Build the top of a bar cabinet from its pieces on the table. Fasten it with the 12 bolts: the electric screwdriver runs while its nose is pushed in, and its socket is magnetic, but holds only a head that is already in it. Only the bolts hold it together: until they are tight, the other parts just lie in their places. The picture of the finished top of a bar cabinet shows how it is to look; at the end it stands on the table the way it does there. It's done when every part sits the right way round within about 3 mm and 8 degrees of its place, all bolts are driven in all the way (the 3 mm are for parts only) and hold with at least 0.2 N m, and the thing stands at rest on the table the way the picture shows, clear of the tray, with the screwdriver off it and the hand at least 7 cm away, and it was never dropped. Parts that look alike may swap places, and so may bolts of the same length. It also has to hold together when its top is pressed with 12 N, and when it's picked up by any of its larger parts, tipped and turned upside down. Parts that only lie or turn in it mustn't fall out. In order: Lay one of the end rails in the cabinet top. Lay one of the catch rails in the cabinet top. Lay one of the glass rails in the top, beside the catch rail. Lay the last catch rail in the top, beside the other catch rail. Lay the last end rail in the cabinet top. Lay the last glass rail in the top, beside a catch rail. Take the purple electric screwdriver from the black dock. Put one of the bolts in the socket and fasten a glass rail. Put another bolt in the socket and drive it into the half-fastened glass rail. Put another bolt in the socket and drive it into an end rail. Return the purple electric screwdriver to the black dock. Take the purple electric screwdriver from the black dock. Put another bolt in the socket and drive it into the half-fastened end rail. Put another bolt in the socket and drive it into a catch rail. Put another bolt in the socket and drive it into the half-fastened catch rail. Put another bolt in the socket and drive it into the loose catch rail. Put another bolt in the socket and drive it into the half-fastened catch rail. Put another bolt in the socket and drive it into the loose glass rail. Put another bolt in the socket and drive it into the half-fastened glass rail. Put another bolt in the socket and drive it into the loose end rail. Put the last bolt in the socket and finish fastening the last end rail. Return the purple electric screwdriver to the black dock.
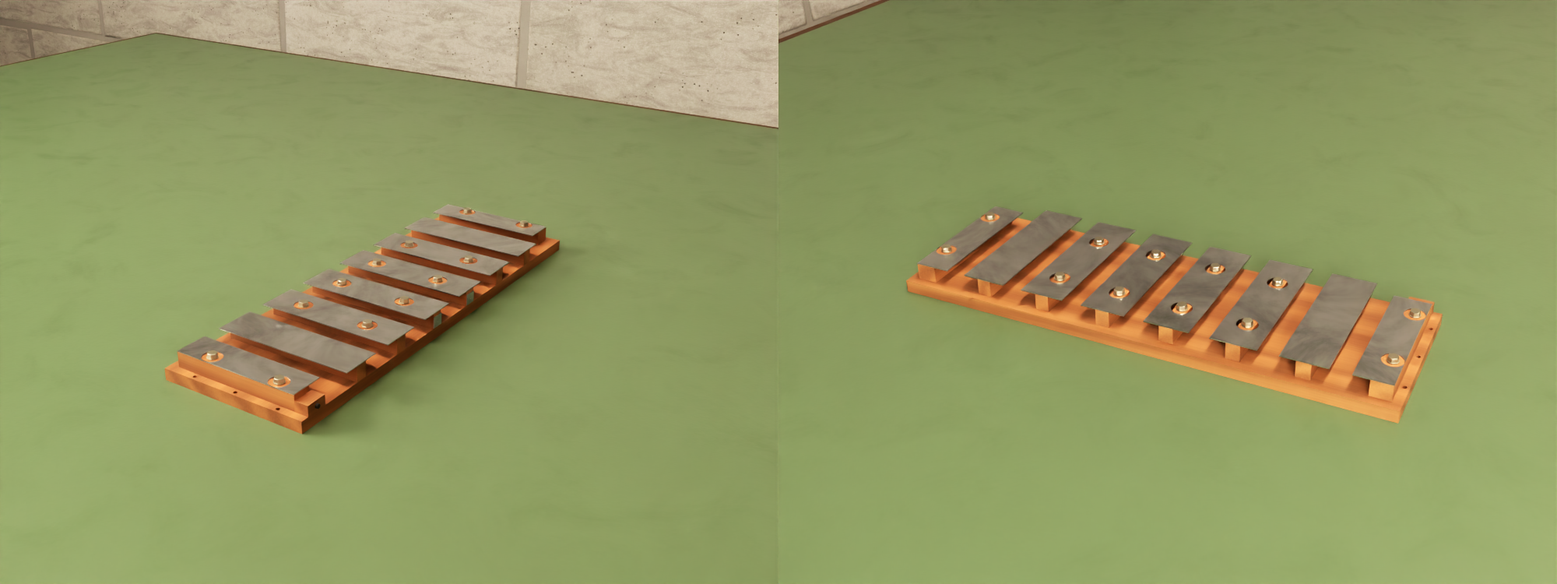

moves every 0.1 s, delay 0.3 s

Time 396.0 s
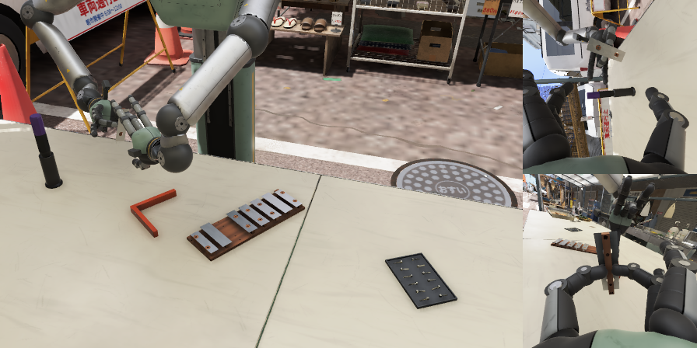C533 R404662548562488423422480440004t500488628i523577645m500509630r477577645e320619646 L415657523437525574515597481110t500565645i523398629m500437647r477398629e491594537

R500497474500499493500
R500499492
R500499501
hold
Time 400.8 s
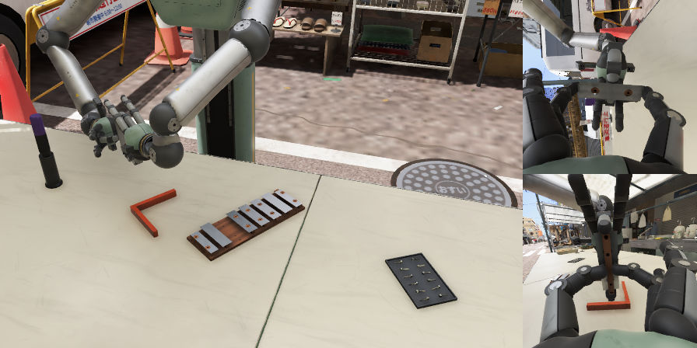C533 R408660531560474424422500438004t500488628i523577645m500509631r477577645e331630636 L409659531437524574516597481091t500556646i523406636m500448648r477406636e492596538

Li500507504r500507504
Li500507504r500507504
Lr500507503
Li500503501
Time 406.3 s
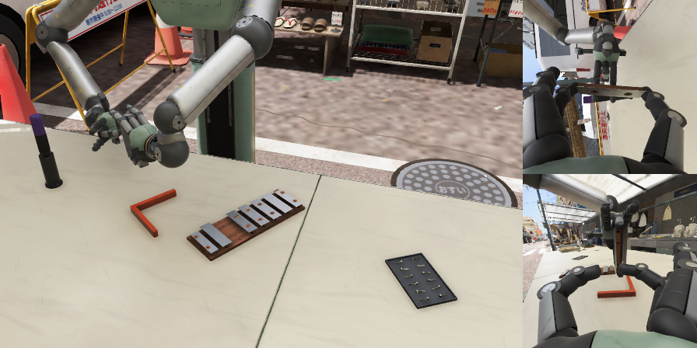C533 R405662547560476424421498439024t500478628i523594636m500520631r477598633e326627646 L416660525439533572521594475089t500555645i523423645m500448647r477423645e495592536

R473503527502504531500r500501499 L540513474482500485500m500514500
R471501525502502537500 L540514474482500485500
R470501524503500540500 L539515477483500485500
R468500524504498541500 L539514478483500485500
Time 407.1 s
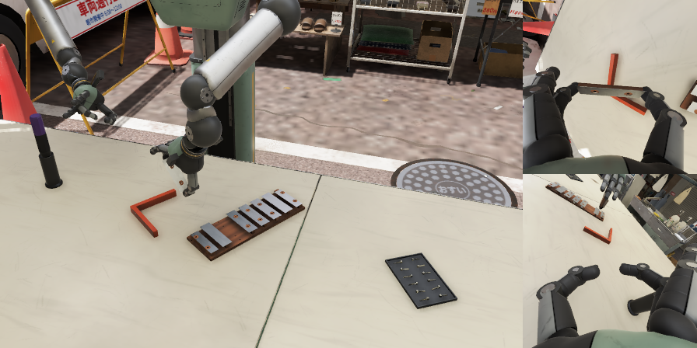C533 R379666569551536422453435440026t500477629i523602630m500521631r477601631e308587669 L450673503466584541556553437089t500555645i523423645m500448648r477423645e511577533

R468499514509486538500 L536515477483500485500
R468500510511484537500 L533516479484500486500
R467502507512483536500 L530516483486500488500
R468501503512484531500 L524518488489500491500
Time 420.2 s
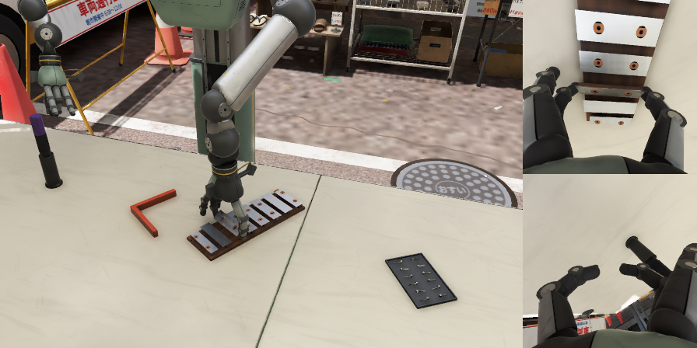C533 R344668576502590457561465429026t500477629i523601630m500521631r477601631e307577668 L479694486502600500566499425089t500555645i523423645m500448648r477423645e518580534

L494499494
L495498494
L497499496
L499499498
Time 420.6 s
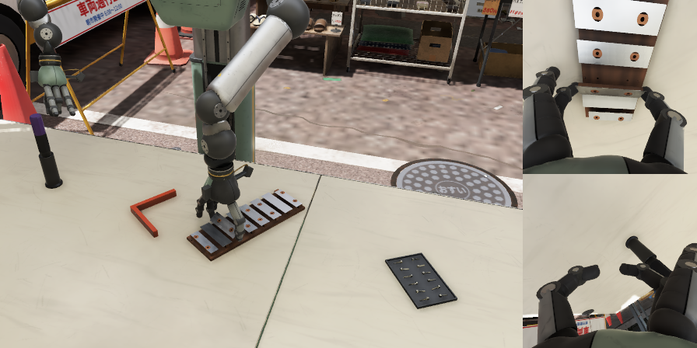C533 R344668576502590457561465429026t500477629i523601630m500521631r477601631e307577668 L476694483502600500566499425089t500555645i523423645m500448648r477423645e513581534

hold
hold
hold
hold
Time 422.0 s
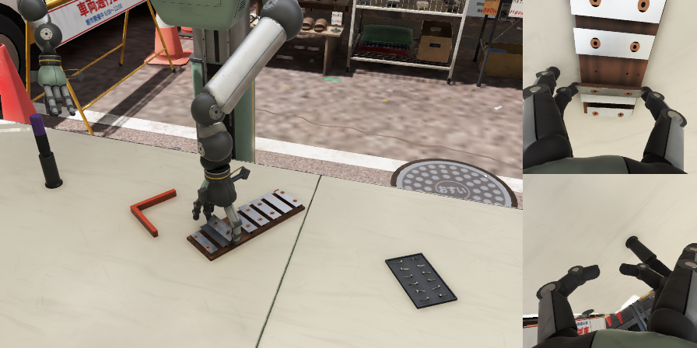C533 R344668576502590457561465429026t500477629i523601630m500521631r477601631e307577668 L475694482502600500566499425089t500555645i523423645m500448648r477423645e511582534

L502504502
L501503501
L501501501
L501499501
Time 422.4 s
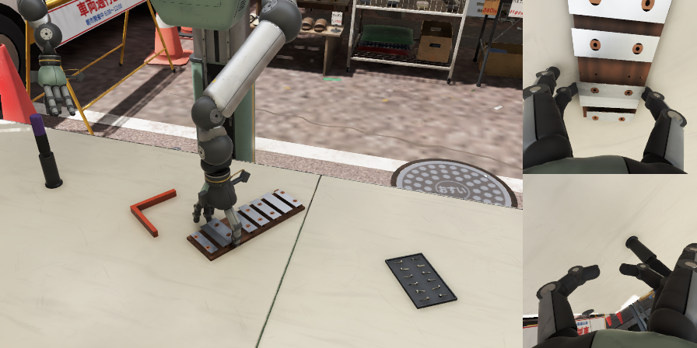C533 R344668576502590457561465429026t500477629i523601630m500521631r477601631e307577668 L475697482502600500566499425088t500555645i523423645m500449647r477423645e510583534

hold
hold
hold
hold
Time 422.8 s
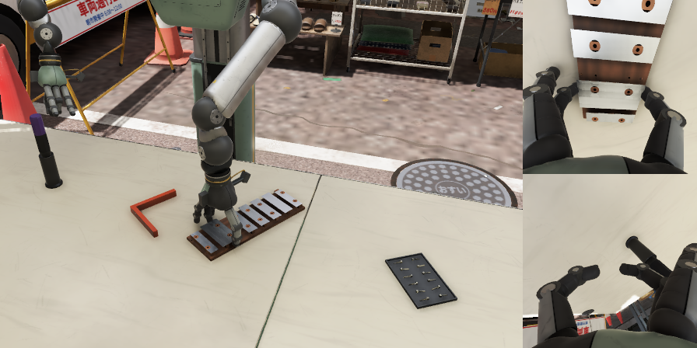C533 R344668576502590457561465429026t500477629i523601630m500521631r477601631e307577668 L475697482502600500566499425087t500554645i523423645m500449647r477423645e510584534

hold
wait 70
L502498502
L504496504
L507494506499500501500
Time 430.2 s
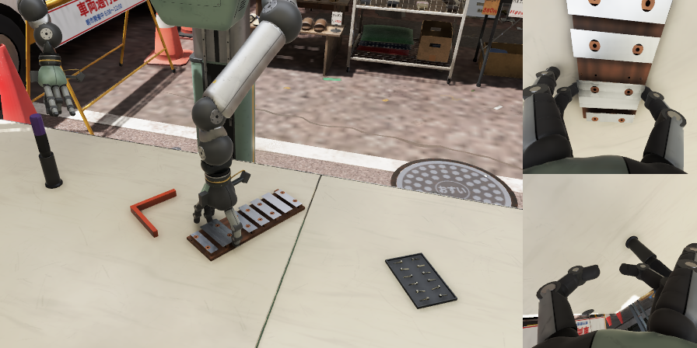C533 R344668576502590457561465429026t500477629i523601630m500521631r477601631e307577668 L475697482502600500566499425087t500554645i523423645m500449647r477423645e510584534

L508493507
L507494506
L505495505500500501500
hold
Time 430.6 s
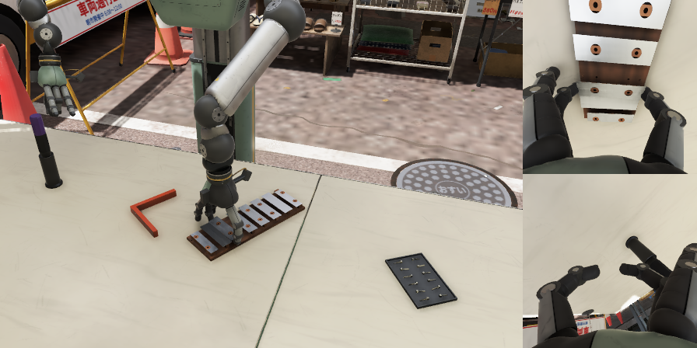C533 R344668576503590457561465429026t500477629i523601630m500521631r477601631e307577668 L477695484502600499566498425087t500554645i523423645m500449647r477423645e515581534

hold
L501499501
hold
hold
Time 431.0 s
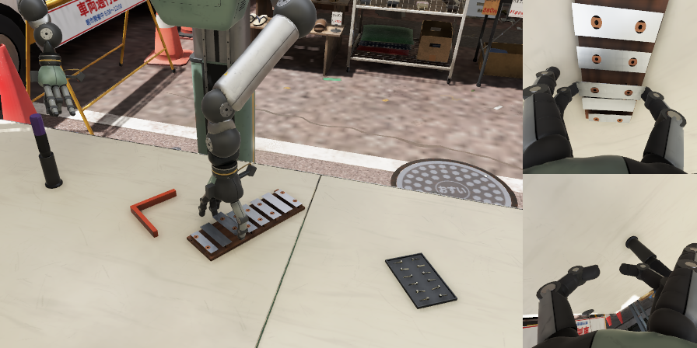C533 R344668576502590457561465429026t500477629i523601630m500521631r477601631e307577668 L478694485501600499566499425087t500554645i523423645m500449647r477423645e518580534

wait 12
L501500501499501501500
L502502501497501503500
L502504501496500505500
L502504501496499505500
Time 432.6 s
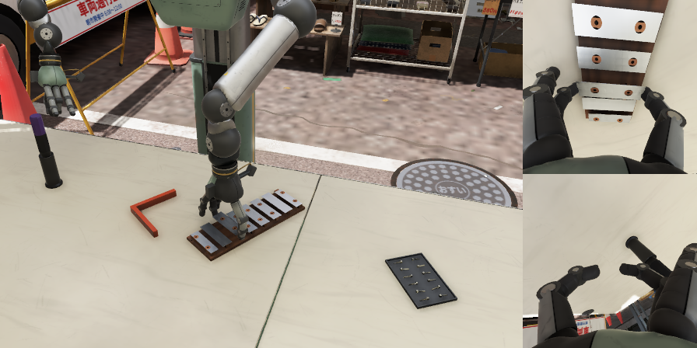C533 R344668576502590457561465429026t500477629i523601630m500521631r477601631e307577668 L478694485500600499565499424087t500554645i523423645m500449647r477423645e519580534

L502504501497500503500
L501504501
L501504501500500501500
hold
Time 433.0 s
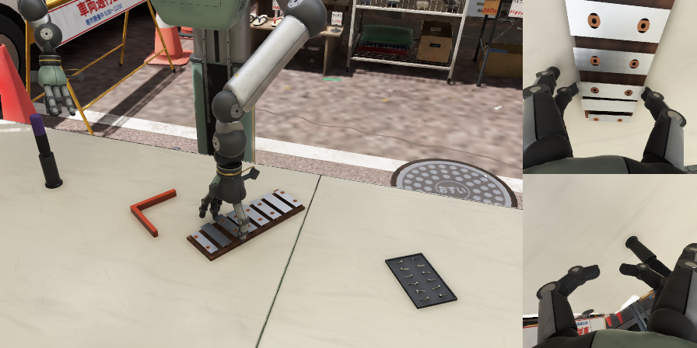C533 R345668576502590457561465429026t500477629i523601630m500521631r477601631e307577668 L479696485495600493566498425087t500554645i523423645m500449647r477423645e525581535

L501501501
hold
hold
L501499501
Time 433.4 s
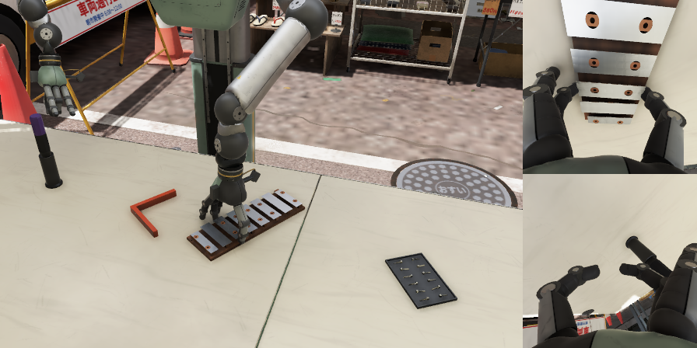C533 R344668576502590457561465429026t500477629i523601630m500521631r477601631e307577668 L479697485494600493566499425087t500554645i523423645m500449647r477423645e525582536

hold
hold
L501500501
hold
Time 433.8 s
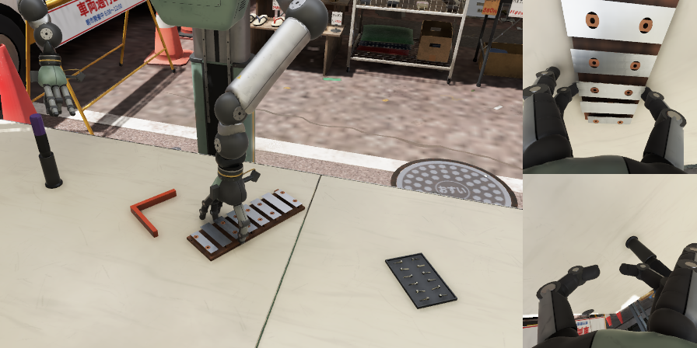C533 R344668576502590457561465429026t500477629i523601630m500521631r477601631e307577668 L479697485494600493566499424087t500554645i523423645m500449647r477423645e525582536

hold
hold
hold
hold
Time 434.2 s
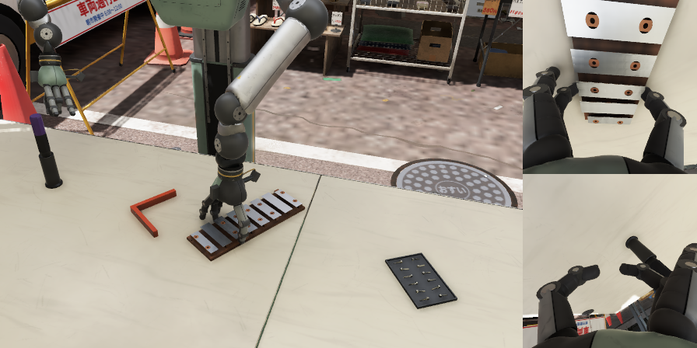C533 R344668576502590457561465429026t500477629i523601630m500521631r477601631e307577668 L479697485494600493566499424087t500554645i523423645m500449647r477423645e525582536

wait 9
Lt500494500m500510500
Lt500498500m500503500
Lt500501500m500499500
hold
Lt500501500
Lt500501500m500499500
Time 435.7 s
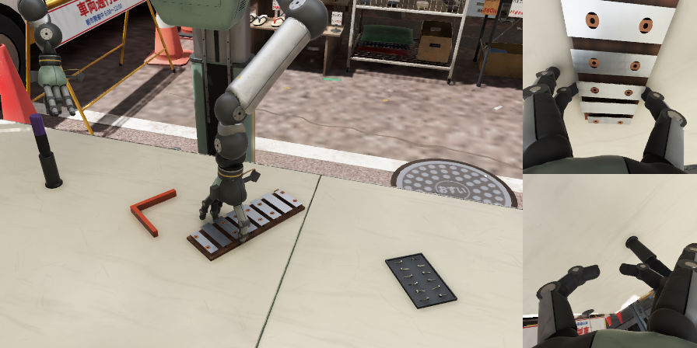C533 R344668576502590457561465429026t500477629i523601630m500521631r477601631e307577668 L479697485494600493566499424089t500555645i523423645m500449647r477423645e525582536

Lt500504501i500498499m500497500r500498499
Lt500510501i500491495m500491500r500491495
Lt500513500i500486493m500490500r500486493
Lt500509499i500482490r500482490
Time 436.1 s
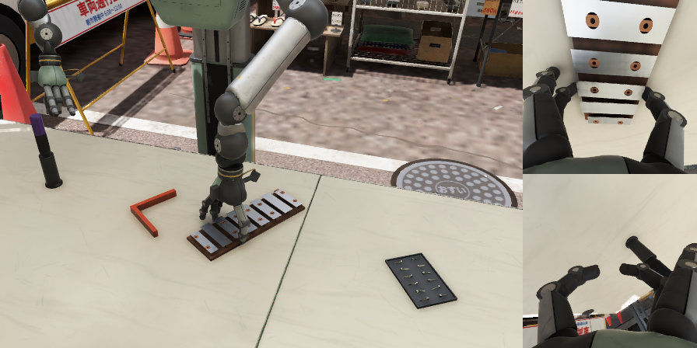C533 R344668576502590457561465429026t500477629i523601630m500521631r477601631e307577668 L479697485494600493566499425091t500556645i523423645m500447647r477423645e525582536

Lt500503499i500488492m500497499r500488492
L501496500i500490492r500490492
L501492500t500499500i500496496
L500487501t500498500i500496496r500495496
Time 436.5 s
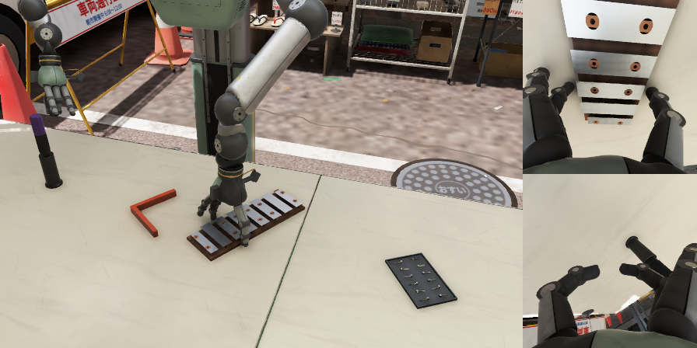C533 R344668576502590457561465429026t500477629i523601630m500521631r477601631e307577668 L479697485494600493566499425112t500567645i523405636m500437647r477406636e525582536

L499483502r500497498
L500481501
L501483501
L502487500
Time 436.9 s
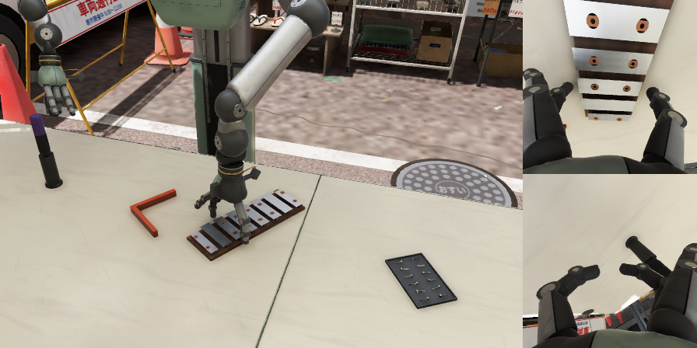C533 R344668576502590457561465429026t500477629i523601630m500521631r477601631e307577668 L479693485494600493566499424111t500566645i523404635m500437647r477398630e527579536

L501491500
L501496501
L501498501
hold
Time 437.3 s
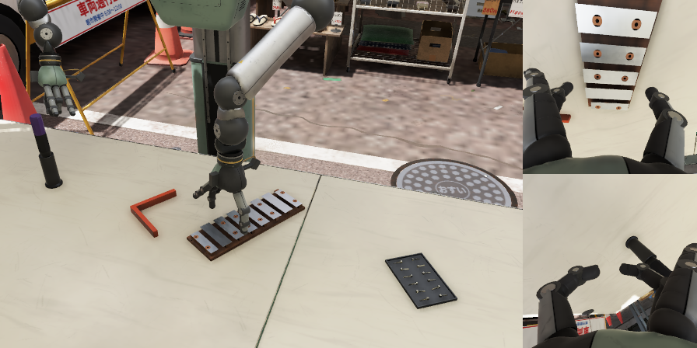C533 R344668576502590457561465429026t500477629i523601630m500521631r477601631e307577668 L479687485494600493566499425111t500565645i523404635m500437647r477397629e528576536

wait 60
R501496501 L501496501
R501490501e500492498 L501490501e497491499
R501483501e500484498 L501483501e497483499
R500477501e500478497 L500477501e496477499
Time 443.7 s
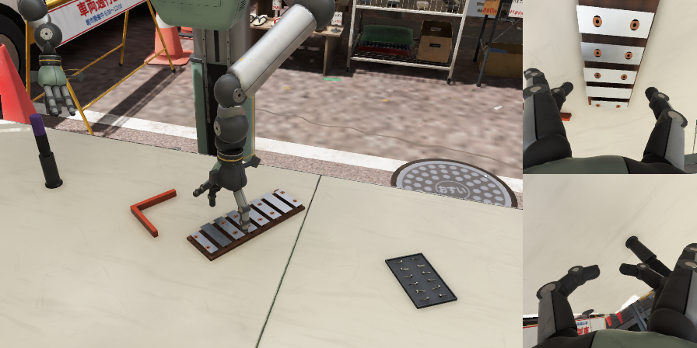C533 R344668576502590457561465429026t500477629i523601630m500521631r477601631e307577668 L479686485494600493566499424111t500565645i523404635m500437647r477397629e529576536

R501473501e500475497 L501474501e497474499
R501469500e500471498 L500469500e497471499
R501467500e500469498 L501468501e497470500
R501468501e500469498 L501469501e497471500
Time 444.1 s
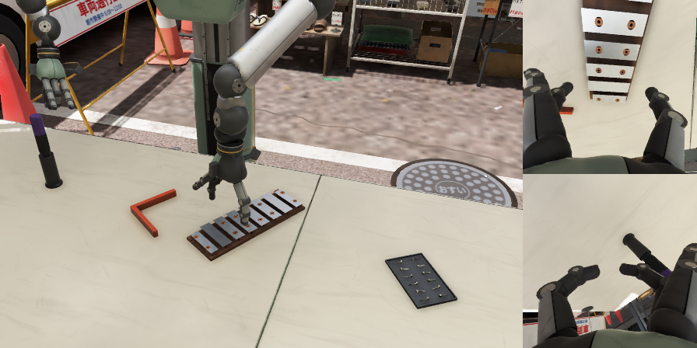C533 R344660576502590457561465429026t500477629i523601630m500521631r477601631e307568668 L479678485494600493566499425111t500565645i523404635m500437647r477397629e528566536

R501471501e500471498 L501471501e497473500
R500474501e500474498 L501475501e497477500
R500480501e500480498 L501481501
R501489501 L501489501
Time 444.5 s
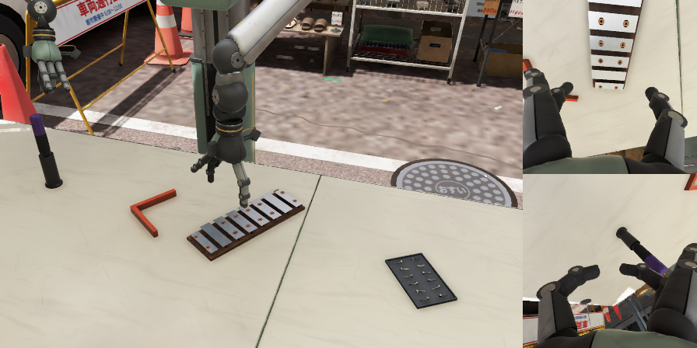C533 R345646576503590457561465429026t500477629i523601630m500521631r477601631e307555668 L479664485494600493566499425111t500565645i523404635m500437647r477397629e529552536

hold
hold
hold
hold
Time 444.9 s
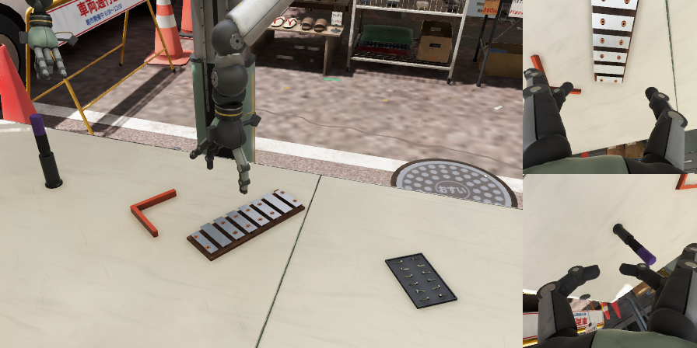C533 R344639576502590457561465429026t500477629i523601630m500521631r477601631e307549668 L479658485494600493566499425111t500565645i523404635m500437647r477397629e529547536

hold
hold
hold
hold
hold
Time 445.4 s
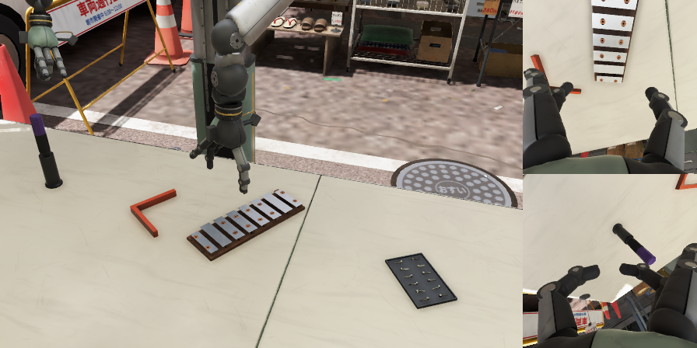C533 R344639576502590457561465429026t500477629i523601630m500521631r477601631e307550668 L479658485494600493566499425111t500565645i523404635m500437647r477397629e529547536

R501497501 L501497501
R501492501e500493498 L501492501
R501487501e500487497 L501487501
R501487501e499486497 L501487501
R501492501 L501493502
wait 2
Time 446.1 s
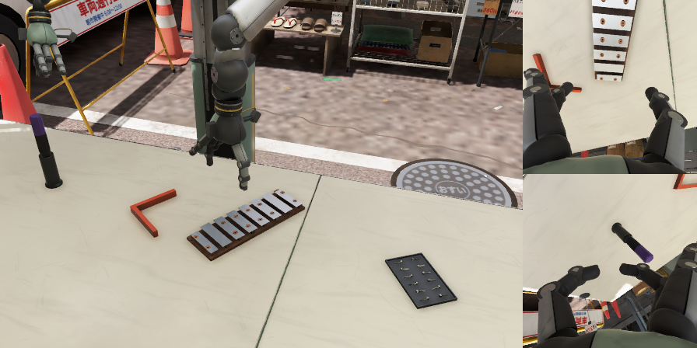C533 R345635576502590457561465429026t500477629i523601630m500521631r477601631e307545668 L479654485494600493566499425111t500565645i523404635m500437647r477397629e529543536

hold
hold
hold
hold
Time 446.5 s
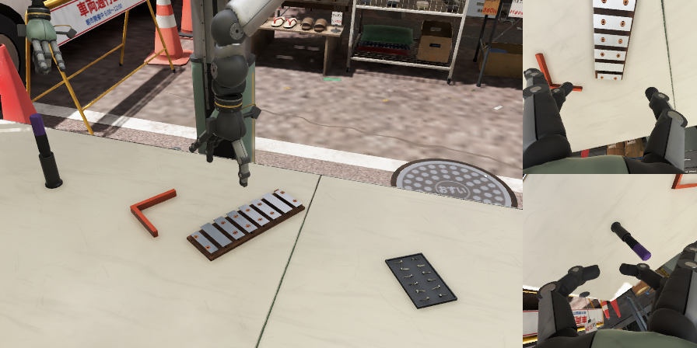C533 R344634576502590457561465429026t500477629i523601630m500521631r477601631e307545668 L479653485494600493566499425111t500565645i523404635m500437647r477397629e529543536

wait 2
Rt500499502m500502501
Rt500490510m500511510
Rt500472517m500530516
Rt500456515m500544514
Rt500461508m500540506
Rm500524499
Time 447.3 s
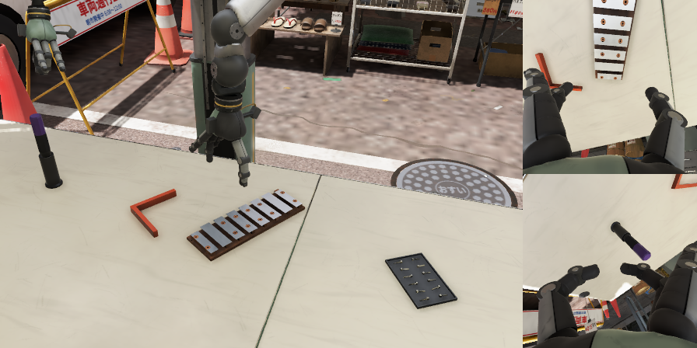C533 R344634576502590457561465429038t500472635i523601630m500528638r477601631e307545668 L479653485494600493566499425111t500565645i523404635m500437647r477397629e529543536

Rt500486497
Rm500503499
hold
hold
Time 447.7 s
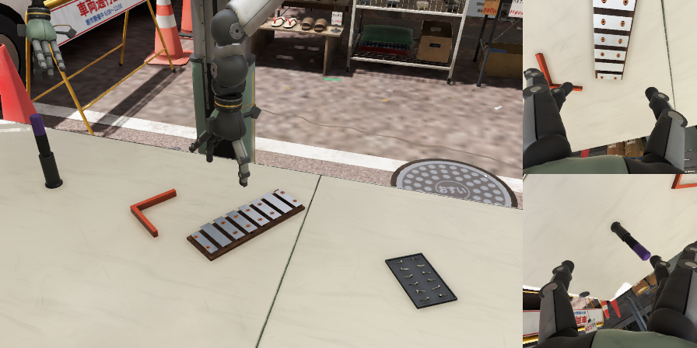C533 R344634576502590457561465429125t500429647i523601630m500572647r477601631e307545668 L479653485494600493566499425111t500565645i523404635m500437647r477397629e529543536

hold
hold
hold
hold
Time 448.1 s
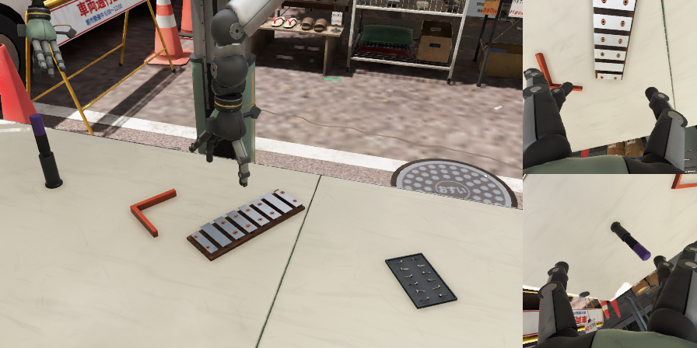C533 R344634576502590457561465429126t500424645i523601630m500574647r477601631e307545668 L479653485494600493566499425111t500565645i523404635m500437647r477397629e529543536

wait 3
Rt500502500m500498500r500502498
R501500500501496502500t500506500m500495500
R501500499503491504500t500509500m500492500
R501499496505484507500t500510500m500490500r500502498
R501499494506476510500t500510500m500490500
R502500493508470512500t500509500m500490500e497493465
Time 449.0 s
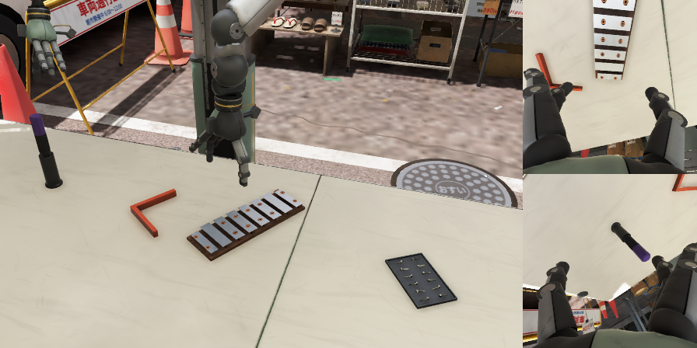C533 R344635575502591459567468433121t500430645i523601630m500569647r477601631e307545666 L479653485494600493566499425111t500565645i523404635m500437647r477397629e529543536

R503499492509466512500t500507500m500489500
R503499491510464511500t500506500m500489500
R502500493510462511500t500506500m500489500e502492458
R502499492510462509500t500507500m500489500
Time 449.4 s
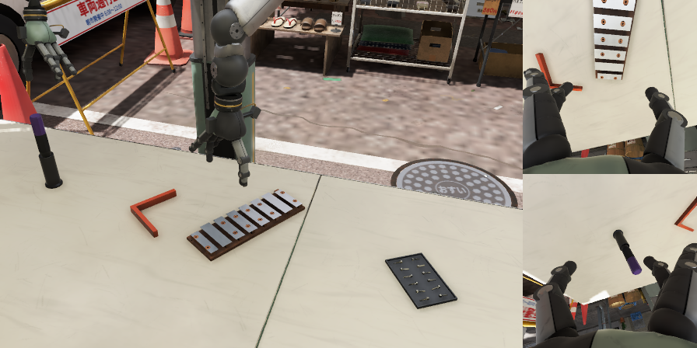C533 R345635573502595469590485460100t500440645i523601630m500557647r477600632e306544657 L479653485494600493566499425111t500565645i523404635m500437647r477397629e529542536

R501499492510463507500t500508500m500489500
R501500491510464505500t500508500m500495500
R502500488509466504500t500509500m500495500e510491462
R504500484507472503500t500509500
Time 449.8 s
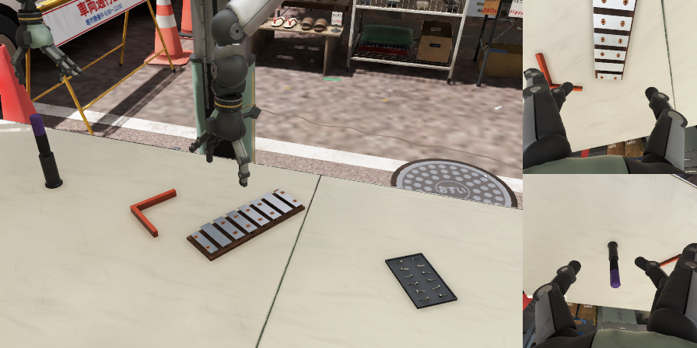C533 R345635569501599487597502523077t500447646i523601630m500542647r477600632e307540637 L479653485494600493566499425111t500565645i523404635m500437647r477397629e529542536

R504499480506479502500t500509500
R506501475503488500500t500499499i500501499m500496499r500502498
R506504471501495500500t500503499i500499501m500490498r500499500
R505503468t500504499i500495504m500489498r500496503
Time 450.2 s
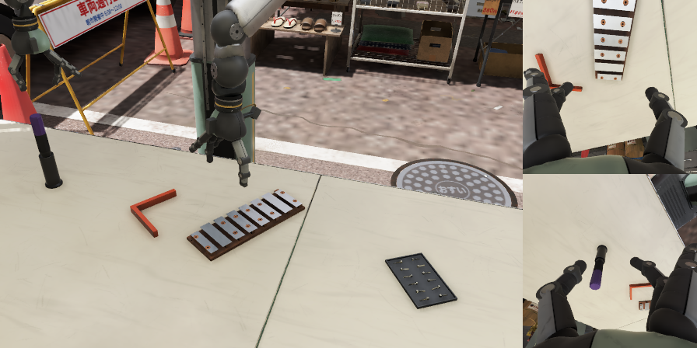C533 R347635561500600499578501562063t500457646i523601630m500538647r477600632e312536621 L479653485494600493566499425111t500565645i523404635m500437647r477397629e529543536

R505502467t500506499i500492506m500492499r500494504
R504502470t500503500i500503497m500507501r500508493
R503502475
R502501483
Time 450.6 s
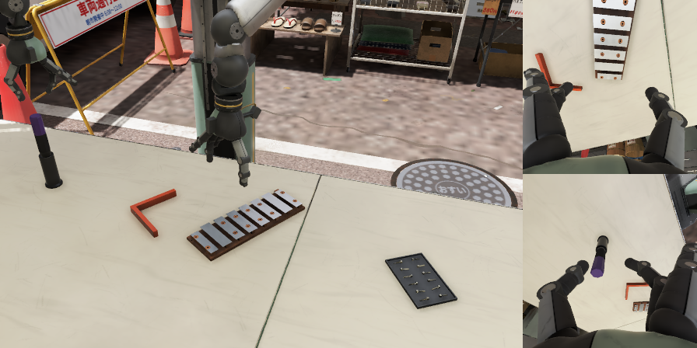C533 R349637547500600500576500566050t500460645i523596635m500528645r477593637e319537608 L479653485494600493566499425111t500565645i523404635m500437647r477397629e529543536

R501501491r500504496
R501500497r500503498
hold
L500499501
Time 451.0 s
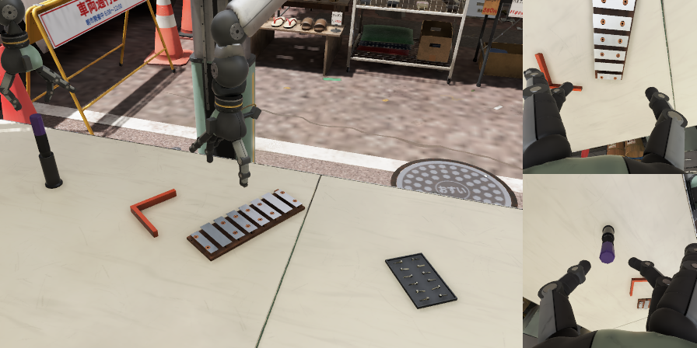C533 R350638539500600500576500565057t500461645i523602630m500536646r477601631e323538602 L479653485494600493566499425111t500565645i523404635m500437647r477397629e529543536

Rr500501499
hold
hold
hold
hold
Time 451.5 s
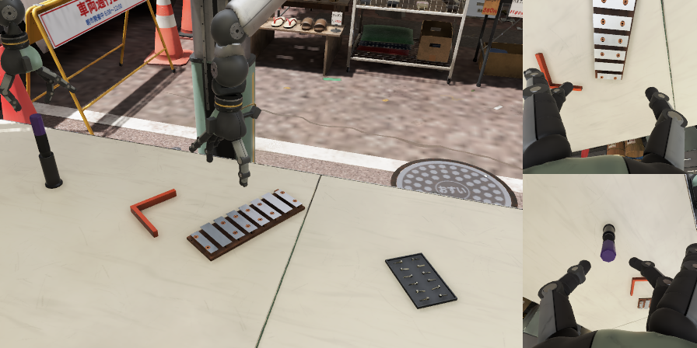C533 R350638538500600500576500565058t500461645i523602629m500537646r477603629e323538602 L479653485494600493566499425111t500565645i523404635m500437647r477397629e529543536

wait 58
Rt500501500m500499500
R500501500500503500500t500502500m500497500
R500503500500508500500t500505499i500496503m500492499r500496504
R500507500500514500500t500507499i500494505m500490499r500494505
R500511500500519500500t500500501i500501499m500501500r500501499
R500518500500519500500t500498501m500505501
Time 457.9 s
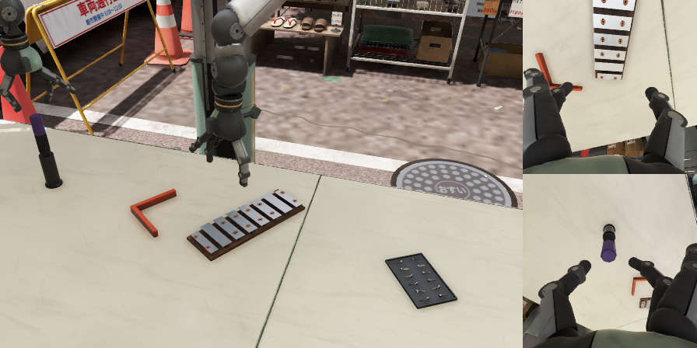C533 R350639538500600500579500561053t500463645i523601630m500534646r477602630e324539601 L479653485494600493566499425111t500565645i523404635m500437647r477397629e529543536

R500524499500517500500
R501530500500511500500
R501532502500505500500
R500531503
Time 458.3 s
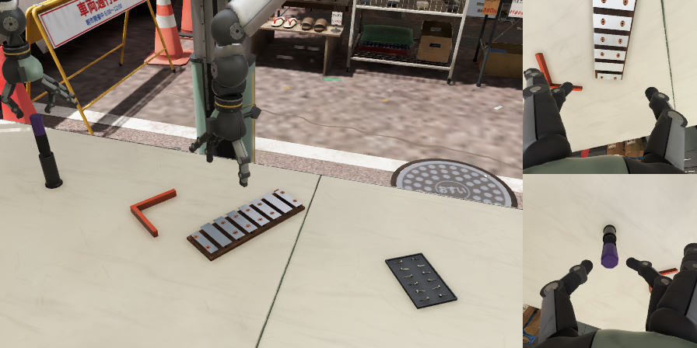C533 R350647538500600500593500537053t500464645i523601630m500534646r477602629e325545600 L479653485494600493566499425111t500565645i523404635m500437647r477397629e529543536

R499528502
R500523501
R501519501
R501512500e506505494
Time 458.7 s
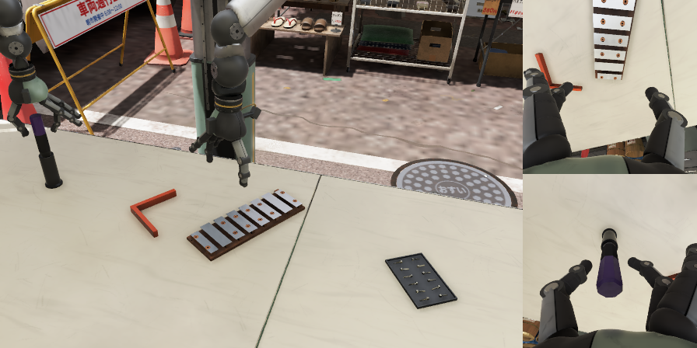C533 R350661538500600501595499532054t500464645i523602629m500535647r477603629e327552598 L479653485494600493566499425111t500565645i523404635m500437647r477397629e529543536

R500506500
hold
hold
R501499501
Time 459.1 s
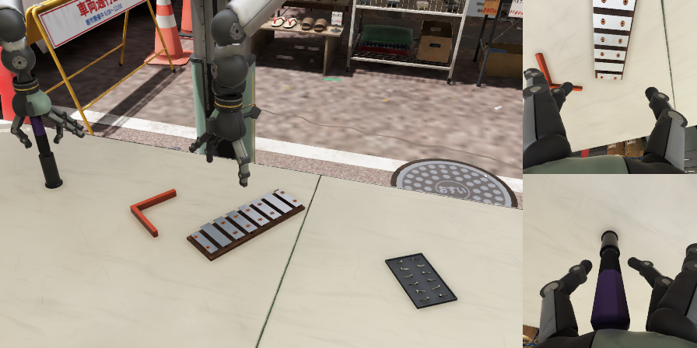C533 R350667537500600501595500533054t500464645i523602629m500535647r477603629e328555597 L479653485494600493566499425111t500565645i523404635m500437647r477397629e529543536

hold
hold
hold
hold
hold
hold
hold
R500499501
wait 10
R500500500
R500502499
R501503499
R501503500
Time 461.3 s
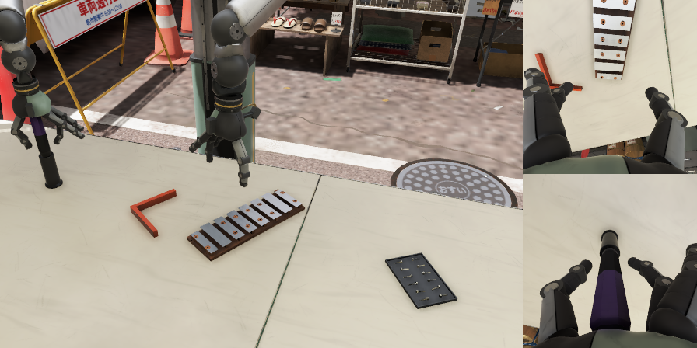C533 R350667537500600501594500533054t500464645i523602629m500535647r477603629e328555596 L479653485494600493566499425111t500565645i523404635m500437647r477397629e529543536

R500503501
R500503501
R500503501
R500503502
